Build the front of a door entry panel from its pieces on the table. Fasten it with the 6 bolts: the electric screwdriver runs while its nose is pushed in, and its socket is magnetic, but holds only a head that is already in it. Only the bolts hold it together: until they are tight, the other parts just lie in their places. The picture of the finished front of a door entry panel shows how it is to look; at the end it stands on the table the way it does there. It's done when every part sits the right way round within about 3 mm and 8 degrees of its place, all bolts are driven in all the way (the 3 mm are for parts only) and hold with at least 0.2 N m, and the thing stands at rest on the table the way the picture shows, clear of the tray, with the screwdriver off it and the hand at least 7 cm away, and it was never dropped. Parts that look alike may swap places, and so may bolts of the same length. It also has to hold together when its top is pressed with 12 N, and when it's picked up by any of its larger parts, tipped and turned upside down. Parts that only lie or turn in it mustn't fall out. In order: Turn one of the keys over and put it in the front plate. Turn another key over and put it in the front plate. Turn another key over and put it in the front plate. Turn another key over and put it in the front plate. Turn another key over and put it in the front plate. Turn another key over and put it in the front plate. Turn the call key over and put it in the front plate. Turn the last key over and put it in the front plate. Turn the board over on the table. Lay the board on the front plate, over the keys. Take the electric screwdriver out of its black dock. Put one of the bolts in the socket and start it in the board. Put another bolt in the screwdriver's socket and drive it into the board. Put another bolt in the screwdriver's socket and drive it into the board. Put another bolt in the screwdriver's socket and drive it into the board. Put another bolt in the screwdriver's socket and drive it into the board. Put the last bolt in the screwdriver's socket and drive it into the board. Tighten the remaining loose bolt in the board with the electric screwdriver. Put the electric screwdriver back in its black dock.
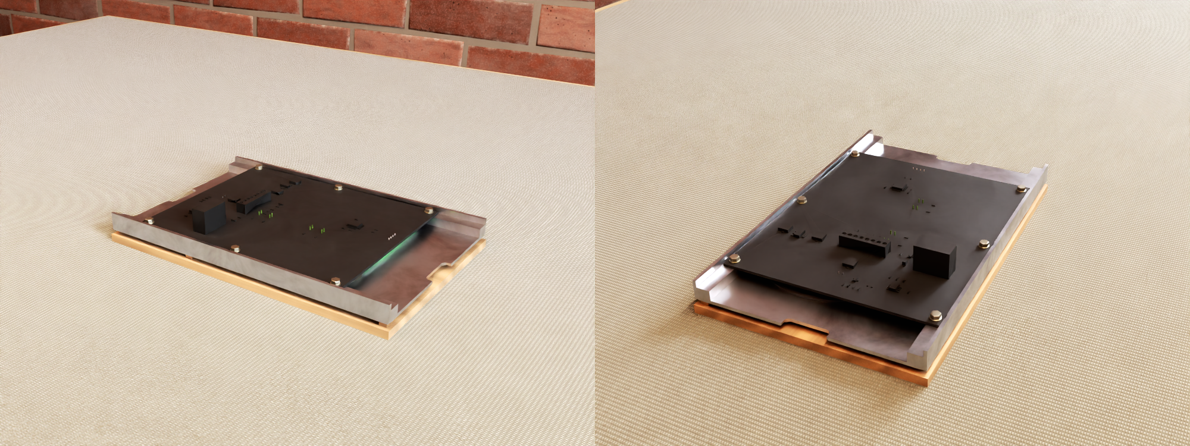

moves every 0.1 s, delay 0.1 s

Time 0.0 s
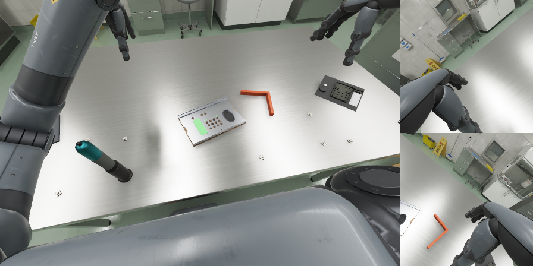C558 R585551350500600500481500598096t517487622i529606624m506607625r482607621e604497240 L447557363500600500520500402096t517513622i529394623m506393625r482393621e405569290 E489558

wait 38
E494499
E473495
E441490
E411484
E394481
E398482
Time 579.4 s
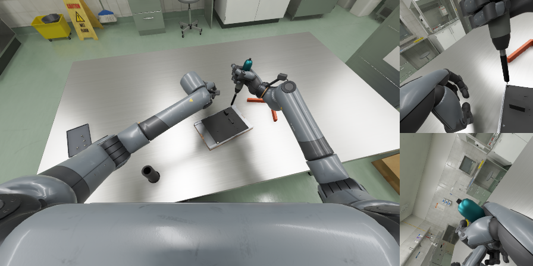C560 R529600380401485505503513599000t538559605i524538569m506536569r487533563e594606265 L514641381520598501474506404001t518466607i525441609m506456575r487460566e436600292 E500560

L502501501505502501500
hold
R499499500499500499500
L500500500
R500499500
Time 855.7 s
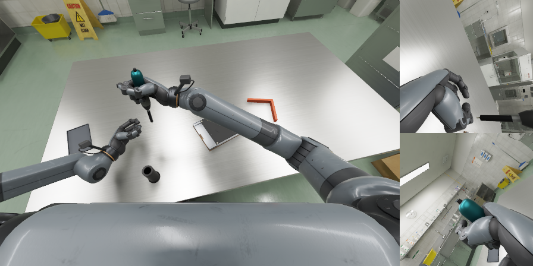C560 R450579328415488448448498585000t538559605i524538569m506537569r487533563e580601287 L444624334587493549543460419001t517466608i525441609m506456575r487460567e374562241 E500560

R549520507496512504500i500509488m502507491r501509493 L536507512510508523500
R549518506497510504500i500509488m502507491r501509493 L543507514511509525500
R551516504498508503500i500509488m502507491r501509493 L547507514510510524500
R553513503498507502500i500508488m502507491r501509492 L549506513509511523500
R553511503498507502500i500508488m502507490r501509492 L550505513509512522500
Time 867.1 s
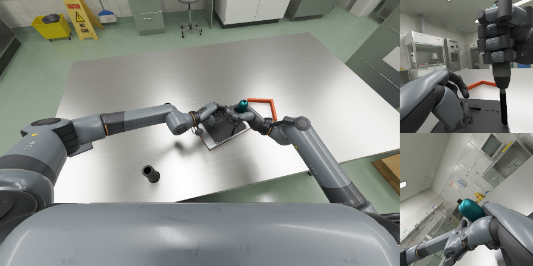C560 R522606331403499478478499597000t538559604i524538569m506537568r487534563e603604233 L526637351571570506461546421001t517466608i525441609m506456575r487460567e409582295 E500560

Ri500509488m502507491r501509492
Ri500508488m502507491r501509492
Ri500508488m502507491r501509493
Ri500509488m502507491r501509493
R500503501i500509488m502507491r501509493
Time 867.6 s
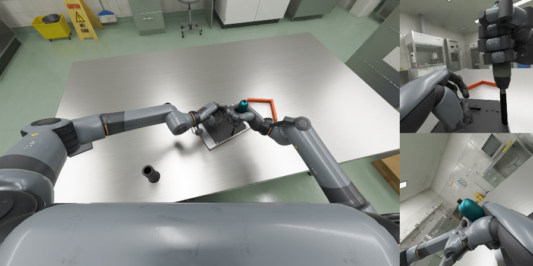C560 R522606331403499477477499597000t538559604i524538569m506537568r487534563e603604233 L526637351571570506461546421001t517466608i525441609m506456575r487460567e409582295 E500560

Ri500508488m502507491r501509492
R500503500i500508488m502507490r501509492
R500503500i500508488m502507490r501509492
Ri500509488m502507491r501509492
R500503500i500509488m502507491r501509492
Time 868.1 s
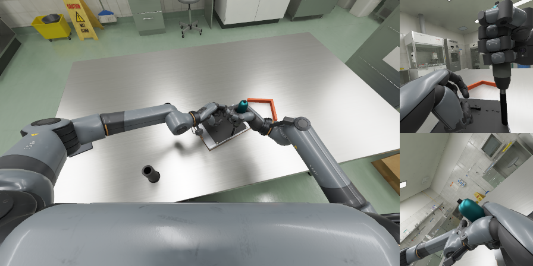C560 R522606331403499478478499597000t538559604i524538569m506537568r487534562e603604233 L526637351571570506461546421001t517466608i525441609m506456575r487460567e409582295 E500560

Ri500509488m502507491r501509493
R500504500i500509488m502507491r501509493
Ri500508488m502507491r501509493
Ri500508488m502507491r501509492
Ri500509488m502507491r501509492
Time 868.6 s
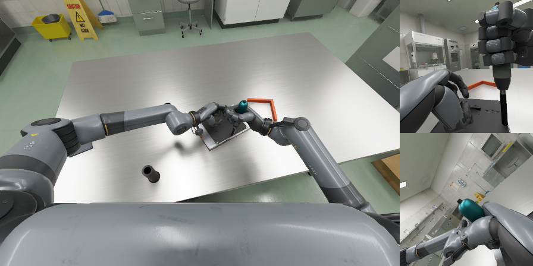C560 R522607331403499477477499597000t538559604i524538569m506537568r487534563e603604233 L526637351571570506461546421001t517466608i525441609m506456575r487460567e409582295 E500560

Ri500509488m502507491r501509492
Ri500509488m502507491r501509492
Ri500508488m502507491r501509493
Ri500509488m502508491r501509493
Ri500509488m502507491r501509493
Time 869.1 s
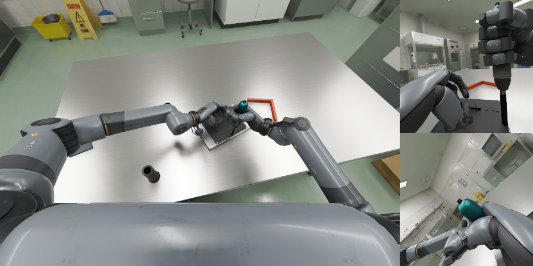C560 R522607331403499477477499597000t538559604i524538569m506537568r487534562e603604233 L526637351571570506461546421001t517466608i525441609m506456575r487460567e409582295 E500560

Ri500509488m502507491r501509493
Ri500509488m502507491r501509493
Ri500509488m502507491r501509493
Ri500509488m502507491r501509493
Ri500509488m502507491r501509492
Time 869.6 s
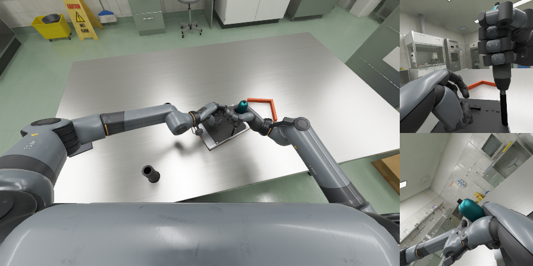C560 R522607331403499477477499597000t538559604i524538569m506537568r487534563e603604233 L526637351571570506461546421001t517466608i525441609m506456575r487460567e409582295 E500560

Ri500509488m502507491r501509492
Ri500509488m502507491r501509492
Ri500509488m502507491r501509493
Ri500509488m502507491r501509493
Ri500509488m502507491r501509493
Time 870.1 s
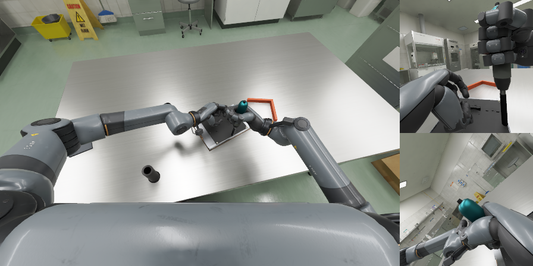C560 R522607331403499477477499597000t538559604i524538569m506537568r487534563e603604233 L526637351571570506461546421001t517466608i525441609m506456575r487460567e409582295 E500560

Ri500509488m502507491r501509492
Ri500509488m502507491r501509492
Ri500509488m502507491r501509492
Ri500509488m502507491r501509493
Ri500509488m502507491r501509493
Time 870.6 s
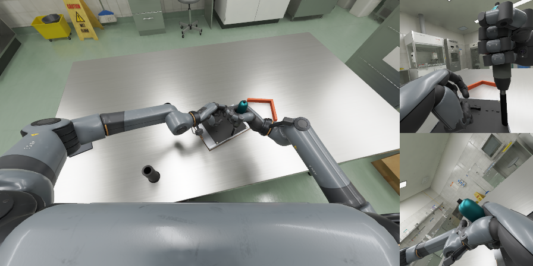C560 R522607331403499477477499597000t538559604i524538569m506537568r487534563e603604233 L526637351571570506461546421001t517466608i525441609m506456575r487460567e409582295 E500560

Ri500509488m502507491r501509493
Ri500509488m502507491r501509492
Ri500509488m502507491r501509492
Ri500509488m502507491r501509492
Ri500509488m502507491r501509492
Ri500509488m502507491r501509492
Ri500509488m502507491r501509493
Ri500509488m502507491r501509493
Ri500509488m502507491r501509493
Ri500509488m502507491r501509492
Ri500509488m502507491r501509492
Ri500509488m502507491r501509492
Ri500509488m502507491r501509492
Ri500509488m502507491r501509493
Ri500509488m502507491r501509493
Ri500509488m502507491r501509493
Ri500509488m502507491r501509492
Ri500509488m502507491r501509492
Ri500509488m502507491r501509492
Ri500509488m502507491r501509492
Ri500509488m502507491r501509492
Ri500509488m502507491r501509492
Ri500509488m502507491r501509493
Ri500509488m502507491r501509493
Ri500509488m502507491r501509493
Ri500509488m502507491r501509492
Ri500509488m502507491r501509492
Ri500509488m502507491r501509492
Ri500509488m502507491r501509492
Ri500509488m502507491r501509492
Ri500509488m502507491r501509493
Ri500509488m502507491r501509493
Ri500509488m502507491r501509493
Ri500509488m502507491r501509492
Ri500509488m502507491r501509492
Ri500509488m502507491r501509492
Ri500509488m502507491r501509492
Ri500509488m502507491r501509492
Ri500509488m502507491r501509492
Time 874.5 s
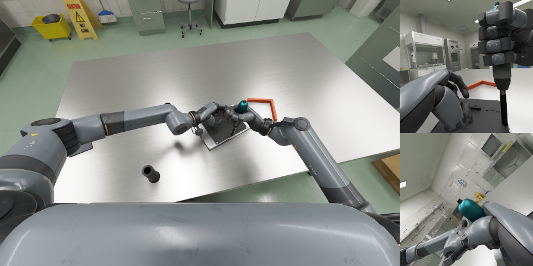C560 R522607331403499478478499597000t538559604i524538569m506537568r487534562e603604233 L526637351571570506461546421001t517466608i525441609m506456575r487460567e409582295 E500560

Ri500509488m502507491r501509493
Ri500509488m502507491r501509493
Ri500509488m502507491r501509493
Ri500509488m502507491r501509492
Ri500509488m502507491r501509492
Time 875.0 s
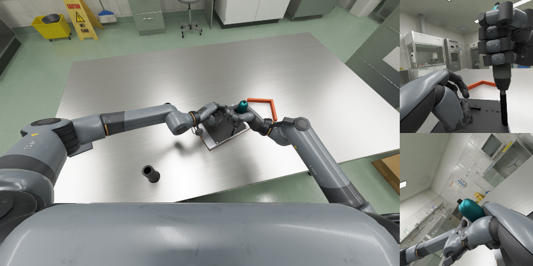C560 R522607331403499477477499597000t538559604i524538569m506537568r487534562e603604233 L526637351571570506461546421001t517466608i525441609m506456575r487460567e409582295 E500560

Ri500509488m502507491r501509492
Ri500509488m502507491r501509492
Ri500509488m502507491r501509492
Ri500509488m502507491r501509493
Ri500509488m502507491r501509493
Ri500509488m502507491r501509493
Ri500509488m502507491r501509492
Ri500509488m502507491r501509492
Ri500509488m502507491r501509492
Ri500509488m502507491r501509492
Ri500509488m502507491r501509492
Ri500509488m502507491r501509492
Ri500509488m502507491r501509493
Ri500509488m502507491r501509493
Ri500509488m502507491r501509493
Ri500509488m502507491r501509492
Ri500509488m502507491r501509492
Ri500509488m502507491r501509492
Ri500509488m502507491r501509492
Ri500509488m502507491r501509492
Ri500509488m502507491r501509492
Ri500509488m502507491r501509493
Ri500509488m502507491r501509493
Ri500509488m502507491r501509492
Ri500509488m502507491r501509492
Ri500509488m502507491r501509492
Ri500509488m502507491r501509492
Ri500509488m502507491r501509492
Ri500509488m502507491r501509493
Ri500509488m502507491r501509493
Ri500509488m502507491r501509493
Ri500509488m502507491r501509492
Ri500509488m502507491r501509492
Ri500509488m502507491r501509492
Ri500509488m502507491r501509492
Ri500509488m502507491r501509492
Ri500509488m502507491r501509492
Ri500509488m502507491r501509492
Ri500509488m502507491r501509493
Ri500509488m502507491r501509493
Ri500509488m502507491r501509493
Ri500509488m502507491r501509492
Ri500509488m502507491r501509492
Ri500509488m502507491r501509492
Ri500509488m502507491r501509492
Ri500509488m502507491r501509492
Ri500509488m502507491r501509492
Ri500509488m502507491r501509492
Ri500509488m502507491r501509493
Ri500509488m502507491r501509493
Ri500509488m502507491r501509492
Ri500509488m502507491r501509492
Ri500509488m502507491r501509492
Ri500509488m502507491r501509492
Ri500509488m502507491r501509492
Ri500509488m502507491r501509492
Ri500509488m502507491r501509493
Ri500509488m502507491r501509493
Ri500509488m502507491r501509492
Ri500509488m502507491r501509492
Ri500509488m502507491r501509492
Ri500509488m502507491r501509492
Ri500509488m502507491r501509492
Ri500509488m502507491r501509492
Ri500509488m502507491r501509493
Ri500509488m502507491r501509493
Ri500509488m502507491r501509492
Ri500509488m502507491r501509492
Ri500509488m502507491r501509492
Ri500509488m502507491r501509492
Ri500509488m502507491r501509492
Ri500509488m502507491r501509492
Ri500509488m502507491r501509493
Ri500509488m502507491r501509493
Ri500509488m502507491r501509492
Ri500509488m502507491r501509492
Ri500509488m502507490r501509492
Ri500509488m502507491r501509492
Ri500509488m502507491r501509492
Ri500509488m502507491r501509492
Ri500509488m502507491r501509493
Ri500509488m502507491r501509493
Ri500509488m502507491r501509492 L499500500500500501500
R500502500499500501500i500509488m502507490r501509492 L494496497499499502500
R500500501i500509488m502507490r501509492 L488494493497497503500
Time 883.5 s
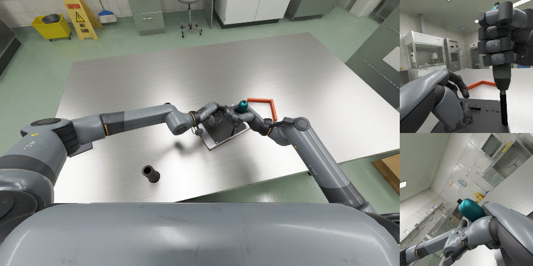C560 R521607330403500477477499597000t538559604i524538569m506537568r487534563e603604233 L525636350570571506461545420001t517466608i525441609m506456575r487460567e407583293 E500560

R501499505496500502500i500509488m502507491r501509492 L484500489494495505500e486523469
R503499510493500503500i500509488m502507491r501509492 L482506486492494506500
R505500517489500504500i500509488m502507491r501509492 L481508489492493506500
R506500521486501504500i500509488m502507491r501509492e507494519 L482507491493494505500
R507500523484501504500i500509488m502507491r501509493 L484504492495496503500
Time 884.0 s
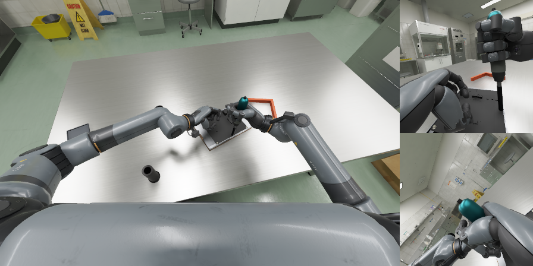C560 R523605336403494478477510597000t538559604i524538569m506537568r487533562e605602239 L516638344563577503465532412001t517466608i525441609m506456575r487460567e402594277 E500560

R507501523484501505500i500509488m502507491r501509493 L485502493496497502500
R506502520487501504500i500509488m502507491r501509492 L487502495496498502500
R505502514490500503500i500509488m502507491r501509492 L489501496497498502500
R503500509494500502500i500509488m502507491r501509492 L490500497497498501500
R501497505497500501500i500509488m502507490r501509492 L492500497
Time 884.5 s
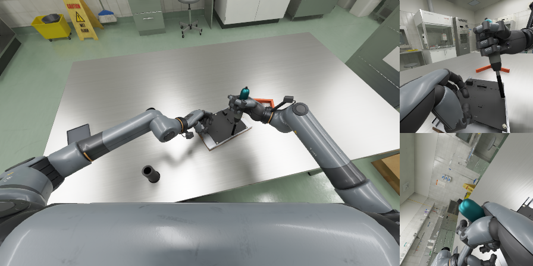C560 R526605345403483481476531592000t538559604i524538569m506537569r487534563e607600247 L509639341560580501469524408001t517466608i525441609m506456575r487460567e397593272 E500560

R500491502i500509488m502507490r501509492 L496500499499500500500
R499486499i500509488m502507491r501509492
R498481494504500498500i500509488m502507491r501509492
R497480489508500498500i500509488m502507491r501509492
R493485484509496500500i500509488m502507491r501509492 L500499499
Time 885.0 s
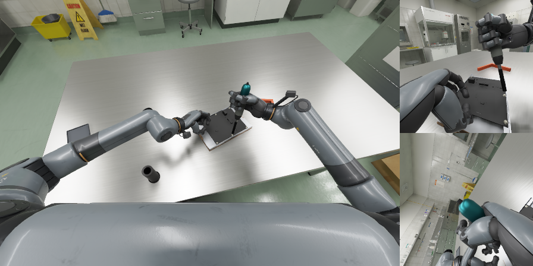C560 R525598344403484480476528593000t538559604i524538569m506537568r487534563e609598246 L507639340560580500469523408001t517466608i525441609m506456575r487460567e396593272 E500560

R487493481508492502500i500509488m502507491r501509492e493507498
R481501475510487502500i500509488m502507491r501509492
R478506470512483502500i500509488m502507491r501509492
R476506466512481501500i500509488m502507490r501509492
R477503465512481499500i500509488m502507490r501509492
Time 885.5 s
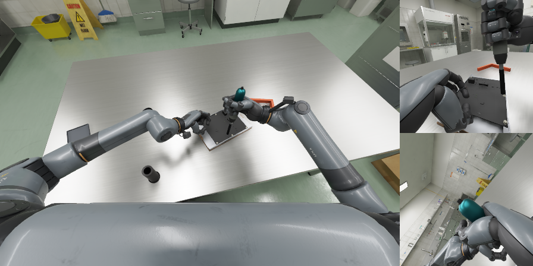C560 R517599330411486458456511589000t538559604i524538569m506537568r487534563e603604245 L507639340560580500469523408001t517466608i525441609m506456575r487460567e396593272 E500560

R481500468511483497500i500509488m502507491r501509492
R486498474509485496500i500509488m502507491r501509492
R489500480506488496500i500509488m502507491r501509492
R492503486505491497500i500509488m502507491r501509492
R495507491i500509488m502507491r501509492
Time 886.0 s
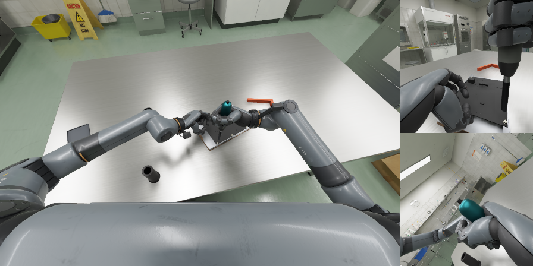C560 R509600315425498434434500575000t538559604i524538569m506537568r487534563e602604250 L507639340560580500469523408001t517466608i525441609m506456575r487460567e396593272 E500560

R498508495i500509488m502507491r501509492
R499505498i500509488m502507491r501509492
Ri500509488m502507491r501509492
Ri500509488m502507491r501509492
Ri500509488m502507491r501509492
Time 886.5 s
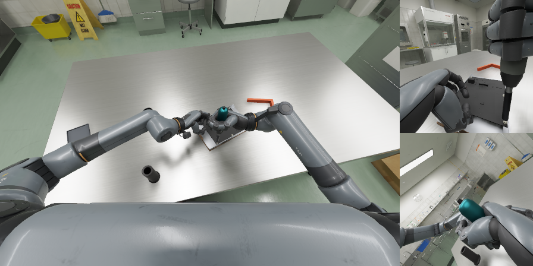C560 R508602314427499432432499573000t538559604i524538569m506537568r487534563e601605249 L507639340560580500469523408001t517466608i525441609m506456575r487460567e396593272 E500560

Ri500509488m502507491r501509492
Ri500509488m502507491r501509492
Ri500509488m502507491r501509492
Ri500509488m502507491r501509492
Ri500509488m502507491r501509492
Ri500509488m502507491r501509492
Ri500509488m502507491r501509492
Ri500509488m502507491r501509492
Ri500509488m502507491r501509492
Ri500509488m502507491r501509492
Ri500509488m502507491r501509492
Ri500509488m502507491r501509492
Ri500509488m502507491r501509492
Ri500509488m502507491r501509492
Ri500509488m502507491r501509492
Ri500509488m502507491r501509492
Ri500509488m502507491r501509492
Ri500509488m502507491r501509492
Ri500509488m502507491r501509492
Ri500509488m502507491r501509492
Ri500509488m502507491r501509492
Ri500509488m502507491r501509492
Ri500509488m502507491r501509492
Ri500509488m502507491r501509492
Ri500509488m502507491r501509492
Ri500509488m502507491r501509492
Ri500509488m502507491r501509492
Ri500509488m502507491r501509492
Ri500509488m502507491r501509492
Ri500509488m502507491r501509492
Ri500509488m502507491r501509492
Ri500509488m502507491r501509492
Ri500509488m502507491r501509492
Ri500509488m502507491r501509492
Ri500509488m502507491r501509492
Ri500509488m502507491r501509492
Ri500509488m502507491r501509492
Ri500509488m502507491r501509492
Ri500509488m502507491r501509492
Ri500509488m502507491r501509492
Ri500509488m502507491r501509492
Ri500509488m502507491r501509492
Ri500509488m502507491r501509492
Ri500509488m502507491r501509492
Ri500509488m502507491r501509492
Ri500509488m502507491r501509492
Ri500509488m502507491r501509492
Ri500509488m502507491r501509492
Ri500509488m502507491r501509492
Ri500509488m502507491r501509492
Ri500509488m502507491r501509492
Ri500509488m502507491r501509492
Ri500509488m502507491r501509493
Ri500509488m502507491r501509493
Ri500509488m502507490r501509492
Ri500509488m502507490r501509492
Ri500509488m502507490r501509492
Ri500509488m502507491r501509492
Ri500509488m502507491r501509492
Ri500509488m502507491r501509492
Ri500509488m502507491r501509492
Ri500509488m502507491r501509492
Ri500509488m502507491r501509492
Ri500509488m502507491r501509492
Ri500509488m502507491r501509492
Ri500509488m502507491r501509492
Ri500509488m502507491r501509492
Ri500509488m502507491r501509492
Ri500509488m502507491r501509492
Ri500509488m502507491r501509492
Ri500509488m502507491r501509492
Ri500509488m502507490r501509492
Ri500509488m502507490r501509492
Ri500509488m502507491r501509492
Ri500509488m502507491r501509492
R500500499i500509488m502507491r501509492
R500501499i500509488m502507491r501509492
R501503499i500509488m502507491r501509492
R501504498i500509488m502507491r501509492
R501503498501500499500i500509488m502507491r501509492
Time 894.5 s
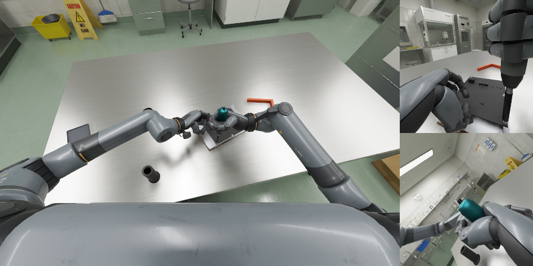C560 R508604313427499432432499573000t538559604i524538569m506537568r487534563e601605248 L507639340560580500469523408001t517466608i525441609m506456575r487460567e396593272 E500560

R501502499i500509488m502507491r501509492
R501502499501499500500i500509488m502507491r501509492
R502502498500493500500i500509488m502507491r501509492
R504501496500487500500i500509488m502507491r501509492e499497520
R501502499500496500500i500509488m502507491r501509492
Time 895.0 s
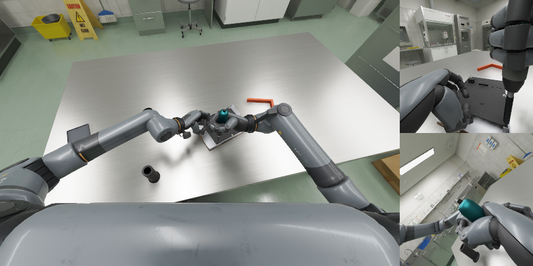C560 R509605312432500427427499568000t538559604i524538569m506537568r487534562e601604253 L507639340560580500469523408001t517466608i525441609m506456575r487460567e396593272 E500560

R497502503500509500500i500509488m502507491r501509493
R497502502500510500500i500509488m502507491r501509493
Ri500509488m502507491r501509492
Ri500509488m502507491r501509492
Ri500509488m502507491r501509492
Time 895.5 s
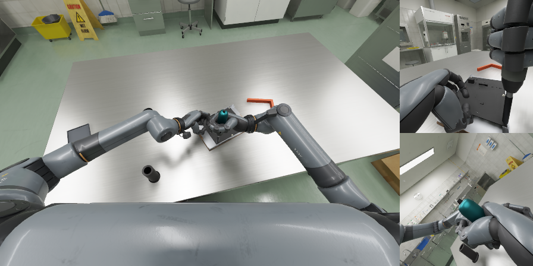C560 R508605313427500431431499573000t538559604i524538569m506537569r487534563e602605249 L507639340560580500469523408001t517466608i525441609m506456575r487460567e396593272 E500560

Ri500509488m502507491r501509492
R500501500i500509488m502507490r501509492
R500502500i500509488m502507490r501509492
R500503501i500509488m502507491r501509492
R501504501i500509488m502507491r501509492
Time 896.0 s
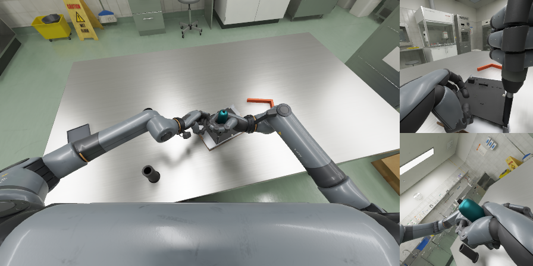C560 R508605313427500431431499573000t538559604i524538569m506537568r487534563e601605249 L507639340560580500469523408001t517466608i525441609m506456575r487460567e396593272 E500560

R501505501498501501500i500509488m502507491r501509492
Ri500509488m502507491r501509492
R499503500i500509488m502507491r501509492
Ri500509488m502507491r501509493
R500502500i500509488m502507491r501509493
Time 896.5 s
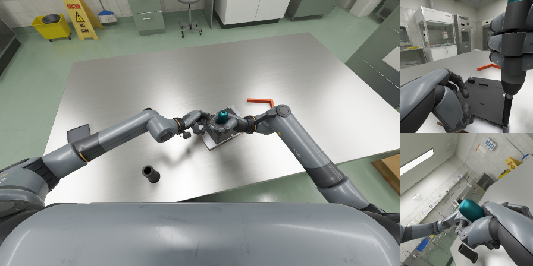C560 R508606313427500432432499573000t538559604i524538569m506537568r487533562e601605249 L507639340560580500469523408001t517466608i525441609m506456575r487460567e396593272 E500560

R501502500i500509488m502507491r501509493
Ri500509488m502507491r501509492
R500503499i500509488m502507491r501509492
R500503500i500509488m502507491r501509492
Ri500509488m502507491r501509492
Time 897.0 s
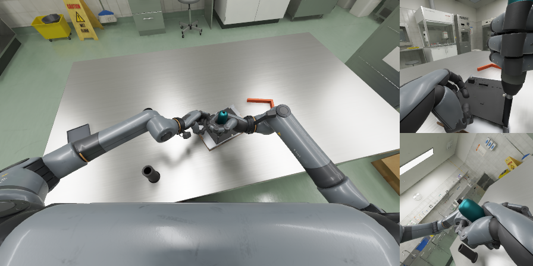C560 R508606313427500432432499573000t538559604i524538569m506537568r487534563e601605249 L507639340560580500469523408001t517466608i525441609m506456575r487460567e397593272 E500560

R501502500498500501500i500509488m502507491r501509492
Ri500509488m502507491r501509493
R500503500i500509488m502507491r501509493
Ri500509488m502507491r501509492
Ri500509488m502507491r501509492
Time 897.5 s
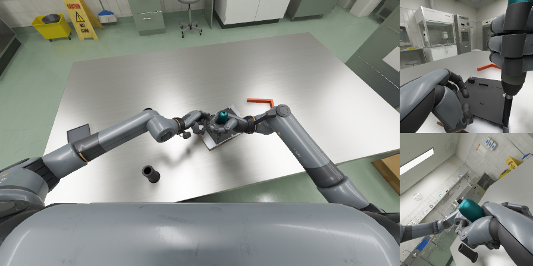C560 R508607313427500432432499573000t538559604i524538569m506537568r487534563e601605249 L507639340560580500469523408001t517466608i525441609m506456575r487460567e396593272 E500560

Ri500509488m502507491r501509492
Ri500509488m502507491r501509492
R500503500i500509488m502507491r501509492
Ri500509488m502507491r501509493
Ri500509488m502507491r501509493
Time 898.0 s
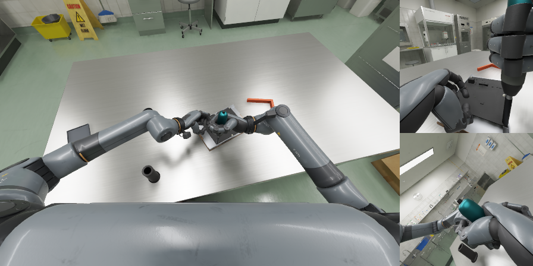C560 R508607313427500432432499573000t538559604i524538569m506537568r487534562e601605249 L507639340560580500469523408001t517466608i525441609m506456575r487460567e397593272 E500560

Ri500509488m502507491r501509493
Ri500509488m502507491r501509492
R500503500i500509488m502507491r501509492
Ri500509488m502507491r501509492
Ri500509488m502507491r501509492
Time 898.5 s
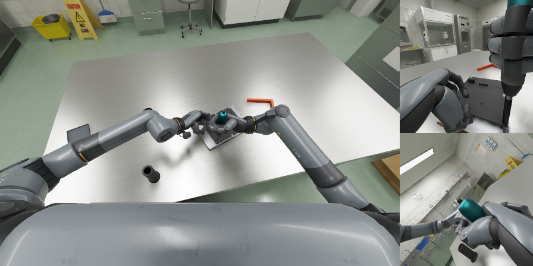C560 R508607313427500432432499573000t538559604i524538569m506537568r487534563e601605249 L507639340560580500469523408001t517466608i525441609m506456575r487460567e397593272 E500560

R501503500i500509488m502507491r501509492
Ri500509489m502508491r501509493
Ri500509489m502508491r501509493
Ri500509488m502507491r501509493
Ri500509488m502507491r501509493
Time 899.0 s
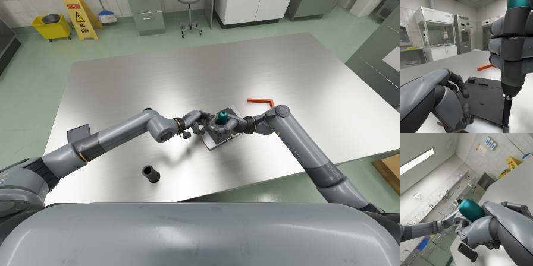C560 R508607313427500432432499573000t538559604i524538569m506537569r487534563e601605249 L507639340560580500469523408001t517466608i525441609m506456575r487460567e396593272 E500560

Ri500509488m502507490r501509492
Ri500509488m502507490r501509492
Ri500509488m502507490r501509492
Ri500509488m502507490r501509492
Ri500509488m502507491r501509492
Ri500509488m502507491r501509492
Ri500509488m502507491r501509492
